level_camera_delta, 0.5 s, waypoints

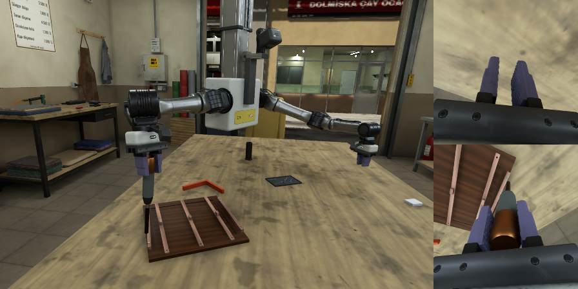R -174 233 624, 8 99 -15, -62 -7 -78, 30. L 752 390 1201, 0 100 0, -29 0 96, 20. Base. Camera 1235, 1 25 97, 100 -2 0

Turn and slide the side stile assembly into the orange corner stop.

R494510490501531491470 L500500500500500500500 B500500500
